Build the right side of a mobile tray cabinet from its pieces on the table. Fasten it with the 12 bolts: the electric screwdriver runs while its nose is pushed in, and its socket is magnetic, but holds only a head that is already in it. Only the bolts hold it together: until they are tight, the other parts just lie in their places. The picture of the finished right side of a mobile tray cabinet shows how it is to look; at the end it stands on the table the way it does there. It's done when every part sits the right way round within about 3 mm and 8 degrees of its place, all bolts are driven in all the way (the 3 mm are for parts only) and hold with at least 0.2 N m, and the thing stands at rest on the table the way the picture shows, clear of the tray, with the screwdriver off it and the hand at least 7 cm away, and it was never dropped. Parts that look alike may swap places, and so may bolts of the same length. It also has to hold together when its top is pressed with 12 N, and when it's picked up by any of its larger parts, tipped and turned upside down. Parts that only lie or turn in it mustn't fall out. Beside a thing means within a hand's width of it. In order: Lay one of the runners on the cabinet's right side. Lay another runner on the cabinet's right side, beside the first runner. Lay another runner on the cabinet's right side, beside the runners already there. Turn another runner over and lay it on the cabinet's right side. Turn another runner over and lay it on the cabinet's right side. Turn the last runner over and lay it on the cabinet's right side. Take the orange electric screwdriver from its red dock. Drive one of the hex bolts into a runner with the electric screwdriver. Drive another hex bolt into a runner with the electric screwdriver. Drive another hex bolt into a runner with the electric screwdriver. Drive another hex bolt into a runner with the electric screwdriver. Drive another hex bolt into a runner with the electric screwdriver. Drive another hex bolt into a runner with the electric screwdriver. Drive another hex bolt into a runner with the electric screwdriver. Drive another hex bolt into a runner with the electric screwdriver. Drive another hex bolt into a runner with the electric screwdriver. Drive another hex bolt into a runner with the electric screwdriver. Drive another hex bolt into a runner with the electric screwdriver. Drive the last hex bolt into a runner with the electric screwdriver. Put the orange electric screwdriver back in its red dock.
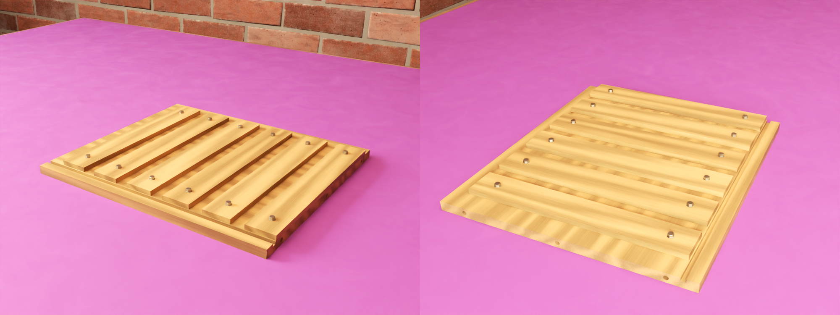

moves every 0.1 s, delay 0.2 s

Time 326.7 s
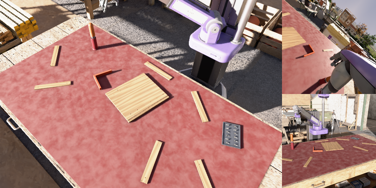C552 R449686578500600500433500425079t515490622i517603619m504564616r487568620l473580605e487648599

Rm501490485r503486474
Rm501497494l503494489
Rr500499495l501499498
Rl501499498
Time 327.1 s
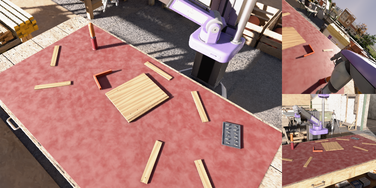C552 R449686578500600500433500425065t515490622i516603619m506537589r491532582l481534574e487648599

Rr500499498
Rr500499498l501499498
Rl501500498
Rr500500499l501500499
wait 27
R502500499t500504500i500497501
R503500497t500507500i499494502
R509502491500501498500t500510500i499491502
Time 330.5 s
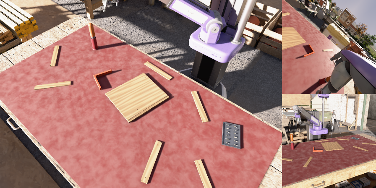C552 R449686578500600500433500425065t515490622i516603619m507536587r491531578l482532571e487648599

R517506483500503495500t500510500i499490502
R525510475501504493500t500509496i500491498
R531515469502505492500t500511489i500491492
R535517465502505492500t500510488i500491488
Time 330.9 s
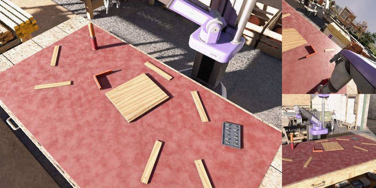C552 R454688573504600500432503427047t515502622i515592621m507536587r491531578l482532571e489649596

R539519462502505491500t501509489i502491487
R539519462502506492500t501506494i501496493
R536519462503506492500t500501499i500500499
R535519462503506493500t500504499i500496499m500499498r500500498l501500499
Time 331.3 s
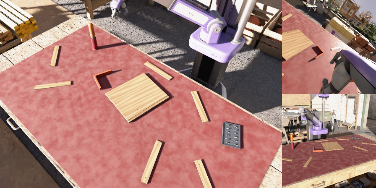C552 R468695560515599503427513432028t516515608i516580608m507536587r491531578l482532571e499653583

R536520462503506493500t500508498i501492498m500498496r500499496l502499496
R537520463503506494500t501510498i502491497m500498496r500499496
R536519464504506495500t501507498i501493497m500498496r500499496l502499496
R536519463504506496500t500495501i499505500m500501503r500501502l500501502
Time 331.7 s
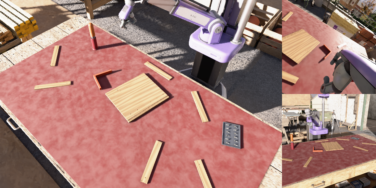C552 R483703545524597505423523440018t516522606i517574606m507535584r492531576l482531568e510659569

R538519463504506496500t500493501m500501503l500501502
R539520464504506497500
R540520465504506498500m500501502l500501502
R540520464504506498500i500501500l500501502
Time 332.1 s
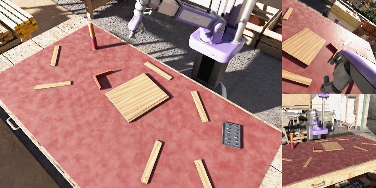C552 R500712529531595509420531449022t517519607i516577605m507535585r492531577l483532568e526667550

R540520464503506499500
R539520463503506499500l500500502
R538520462503506500500
R537519463503506501500l500500501
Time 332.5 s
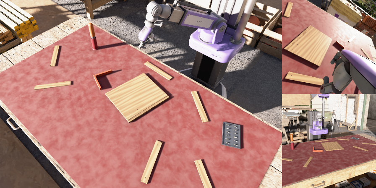C552 R514720517532594511416534457023t517519607i516578605m507536587r492532578l482532570e537673540

R538519464503506502500
R539519465503505502500
R539518464502505502500
R538518464502505503500
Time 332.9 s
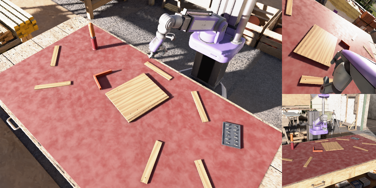C552 R531729500531594513412534466024t517518607i516578605m507536587r492532578l482532570e555681523

R537519465501505504500
R537519466501505504500
R538520466500505504500
R539520464500505505500
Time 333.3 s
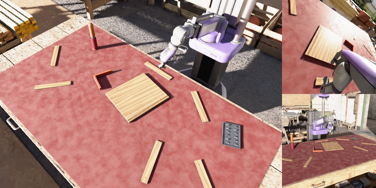C552 R544735488527595513409530472024t517518607i516578605m507536587r492532578l482532570e566686513

R539520463499505505500
R538518463499504506500
R538517463498504506500
R538516463498504506500
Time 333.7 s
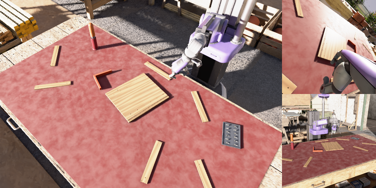C552 R561744472521597512405523479024t517518607i516578605m507536587r492532578l482532570e586695498

R538516461497503506500
R537517462496503506500
R538518463495502506500
R536518468495502506500
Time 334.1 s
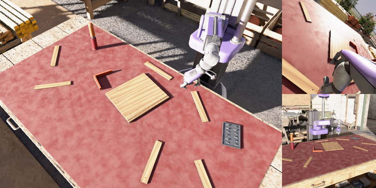C552 R574750458513599508403514483024t517518607i516578605m507536587r492532578l482532570e598700488

R533517474496502505500
R525512482496501504500
R516508488497501503500
R508503493
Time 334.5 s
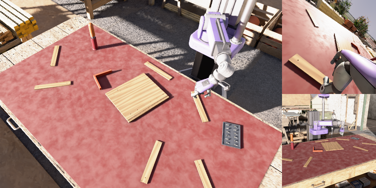C552 R588758446505600503401505485024t517518607i516578605m507536587r492532578l482532570e613707478

R503501497499500500500
hold
hold
hold
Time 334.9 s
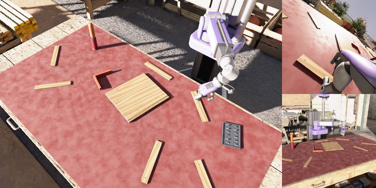C552 R591759443503600500401503486024t517518607i516578605m507536587r492532578l482532570e618710476

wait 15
R499501501
R499505502
R498511502
R497517501
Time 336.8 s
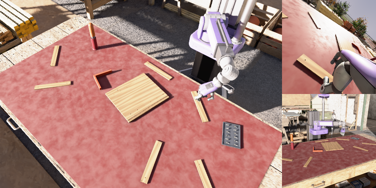C552 R591760443503600500401503485024t517518607i516578605m507536587r492532578l482532570e618710476

R497523501
R498526503
R499524503
R499518503
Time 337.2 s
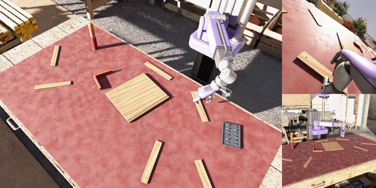C552 R590767443503600500401503485024t517518607i516578605m507536587r492532578l482532570e617716476

R500512501
R499507501
R499504501
R499502501
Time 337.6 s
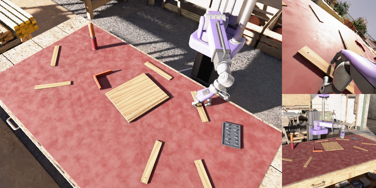C552 R590775444503600500401503485024t517518607i516578605m507536587r492532578l482532570e617723477

hold
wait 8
R500500501
hold
R500501501
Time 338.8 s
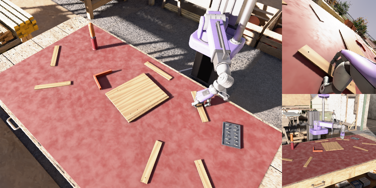C552 R590775444503600500401503485024t517518607i516578605m507536587r492532578l482532570e617723477

hold
hold
R499501501
hold
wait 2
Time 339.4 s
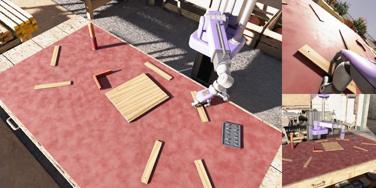C552 R590776444503600500401503485023t517518607i516578605m507536587r492532578l482532570e617724477

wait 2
Rt499499500
hold
Ri499501501
Rt500503499i500497501
R500501501i500498500
R500502501t501510498i502490497m500499497r500499497l501500498
Rt502516496i503483494m500498496r500499496l501499496
Rt502517495i503482493m500498496r500499496l502499496
R500500501t501512496i501489496m500498496r500499496l502499496
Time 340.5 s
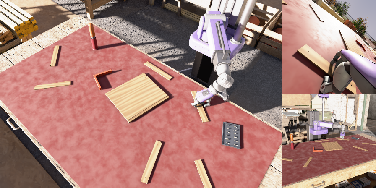C552 R590776444503600500401503485014t516525605i517572603m507535585r492531577l482532569e617724477

Rt501512495i501490498m500498496r500499496l502500496
Rt502513493i502489497m500499496r500499496l501499496
Rt502515492i502487496m500499496r500499496l501499496
R500500501i502486496m500499496r500499496l500500497
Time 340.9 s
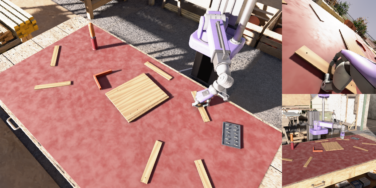C552 R590776444503600500401503485009t517526605i518568603m507533581r492530573l484531564e617724477

R500499500t502514494i502488496m500499496r500499496l500500498
R500499500t502512495i502489497m500499496r500499496l500500498
R500499500t501511495i501490496m500500497r500500496
R500499500t501509496i501491497m500500497r500500496l500501499
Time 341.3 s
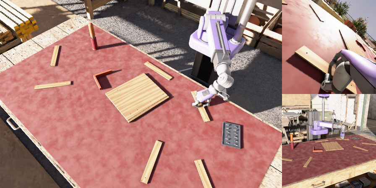C552 R590776444503600500401503485009t517526605i518568604m507532576r492529569l484530559e617724477

R500498500i501492497m500501498l500501499
Rt501507497m500501498r500500497
R500498501i501493497m500501498
Rt500506498
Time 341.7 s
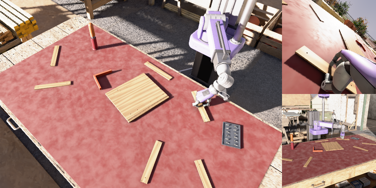C552 R590776444503600500401503485008t517527604i517569605m507532572r492529565l483531557e617723477

hold
Rt500505498
R499499501i501494498
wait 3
Rt500504499
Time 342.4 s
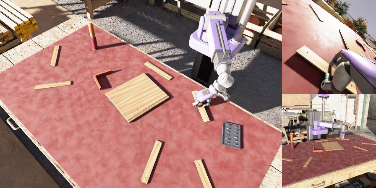C552 R590775444503600500401503485009t517526604i517569605m507533570r492529564l483531557e617723477

R500498501
hold
R500496502i501495498
R499493502
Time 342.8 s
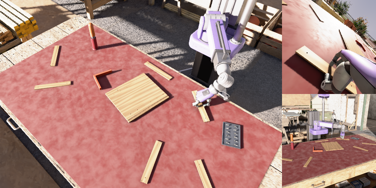C552 R590775444503600500401503485009t517526605i518568605m507533570r492529564l483531557e617723477

R498484501
R495475500500499499500t500504499
R481473500501497498500
R463478499502495496500t500503499m500500501
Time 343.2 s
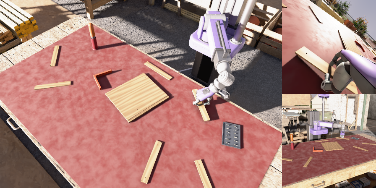C552 R589769444504600500401504485009t517526605i518568605m507533570r492529564l483531557e616718477

R450484500503493494500i501496498l501500501
R445488501502492494500
R443491503501492495500m500500501r499501499l501500502
R442493504500493495500i500496498
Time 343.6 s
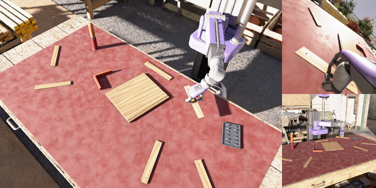C552 R572763444511599504403511477009t517526605i518568605m507533571r492529564l483531557e599711476

R441494504500493496500t500505499i500495498
R441495504499493497500
R442496504498493497500
R443497504498493497500t500505498
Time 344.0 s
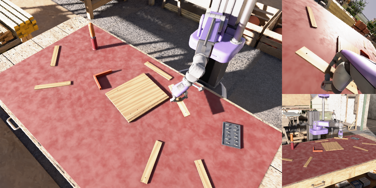C552 R552761444516598506407517468009t517526605i518568605m507533571r492529565l483531557e581709477

R443497504497493498500
R444497503497493499500
R444498504497493500500r500500499
R443499504496494501500
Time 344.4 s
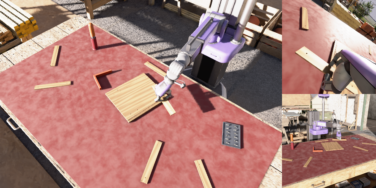C552 R527760445520598505412520458009t517526605i518568605m507533571r492529565l483531557e554707479

R442499504496494501500
R443499504496494502500
R443501504496494503500
R445503504495495503500
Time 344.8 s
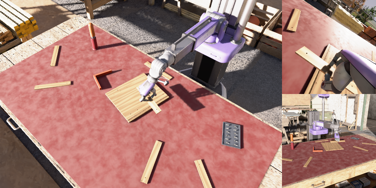C552 R507760446519598503415518450009t517526605i518568605m507533571r492529565l483531558e538707481

R446504503495496504500
R447505503495496504500
R453507503496496505500
R460509503496497505500
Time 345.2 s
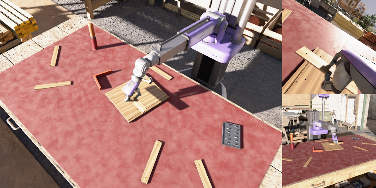C552 R483761446515599498419511443009t517526605i518568605m507533571r492529565l483531558e514710484

R472509503
R485508502
R495505502499500501500
R499502501
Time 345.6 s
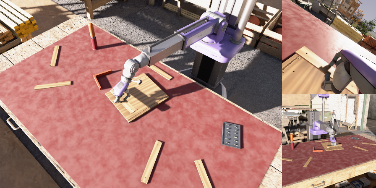C552 R471765447511599496420506440009t517526605i518568605m507533571r492529565l483531558e505714486

hold
hold
hold
hold
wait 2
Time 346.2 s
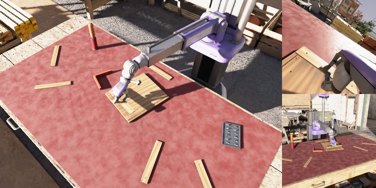C552 R470766447510599495420505440009t517526605i518568605m507533571r492529565l483531558e503716486

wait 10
R500501501500499501500
R501503501500499502500
R501507501500499503500
R502509501500499504500
R501509501500498504500
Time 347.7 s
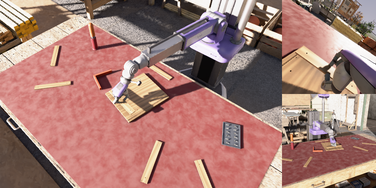C552 R470768447508600495421504439009t517526605i518568605m507533571r492529565l483531558e504717486

R501507501500498503500
R500506501500499502500
R501505501
R501503501
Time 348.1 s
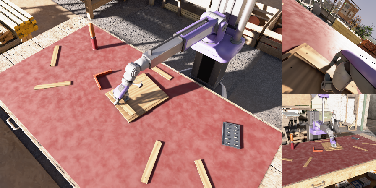C552 R470771447504600495422501437009t517526605i518568605m507533571r492529565l483531558e506720486

R501501501
hold
hold
hold
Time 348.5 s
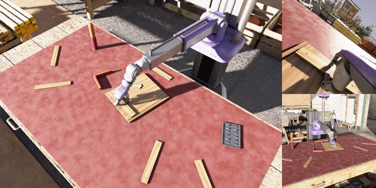C552 R470773447504600496422500437009t517526605i518568605m507533571r492529565l483531558e506722486

Ri501494498
hold
hold
hold
Ri501495498
Rt500504499m500500501
hold
Rl500500502
Rm500500501
hold
Rr499500500
Rm500500501
Rl501500502
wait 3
Ri501496498
hold
Rm500500501
Rt499504498
Ri500495498
Rm500500499
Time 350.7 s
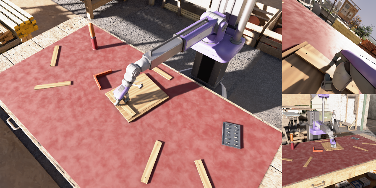C552 R470773447504600496422500437009t517526605i518568605m507532574r492529566l483531559e506722486

R500500500
R501500500i501495498l501500500
R501500501t500504499r500500498
R502500502m500500499
Rt500505499i501494498
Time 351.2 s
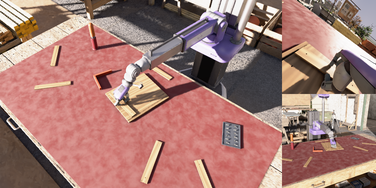C552 R470773447504600495422500437009t517526605i518568605m507532573r492529566l483531559e506722486

R502500502m500500499r500500498l501500500
R502500502m500500499
R502500502
R502500502
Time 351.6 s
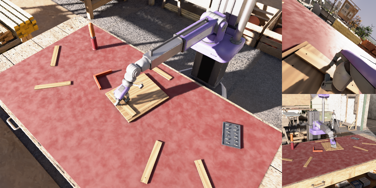C552 R471773447504600495422500437009t517526605i518568605m507532572r492529565l483531558e507722487

R502500502
R502500502
Ri501495498
Rt501504499
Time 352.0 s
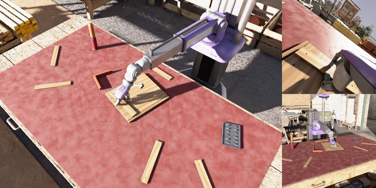C552 R471773448504600495422500437009t517526605i518568605m507532572r492529565l483530558e507722487

Rm500500501r500501499
R500500500
R499500500t500504498l501500501
hold
R499499499m500500501
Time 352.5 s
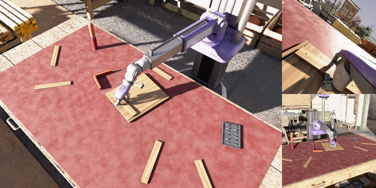C552 R471773448504600496422500437009t517526605i518568605m507532572r492529565l483531558e507722487

R499499499
R499500499
R499500500
R499499500
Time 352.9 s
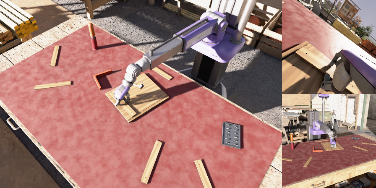C552 R471773447504600496422500437009t517526605i518568605m507532573r492529565l483530558e507722487

R498500500
Rm500500499
R499500500
R499499499
hold
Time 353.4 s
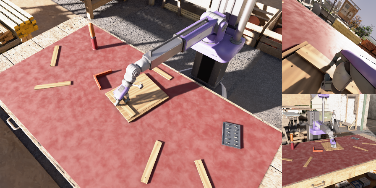C552 R470773447504600495422500437009t518526605i518568604m507532573r492529565l483530558e506722486

R500500500
R501500502
hold
Rt499505498
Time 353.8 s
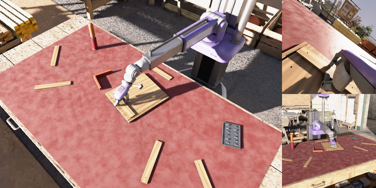C552 R470773447504600496422500437009t518526605i518568605m507532572r492529565l483530558e506722486

hold
hold
hold
Rr499500498
hold
hold
Rm500500499
hold
hold
hold
hold
hold
Rl501500500
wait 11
Rt499503499i500496499r500500499
Rt500501500i500499500l500500501
Rt500499500i500501500r499500500l499500500
Rr499500500l501500500
Rt500498500i500502500r500501500l501500500
Rr501500500l501500500
Rt500498500i500503500
Ri500503501
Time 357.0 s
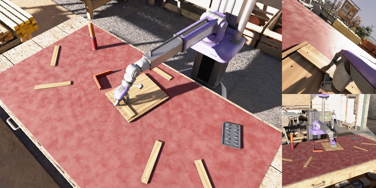C552 R470773447504600495422500437011t518524605i518569604m507532572r492530565l482530558e506722486

hold
Ri499502501
hold
Rr499500500
Ri500499500m500500501l500500501
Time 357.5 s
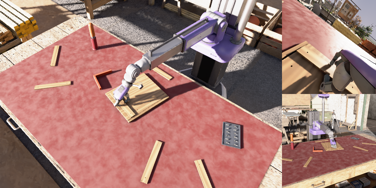C552 R470773447504600496422500437015t518523605i517573605m507532572r493529565l483530558e506723486

Rm500501508r499501506l500500506
Rt499500500m500502509r500501507l500500505
Rm500503509r500501508l500501507
Rl500501506
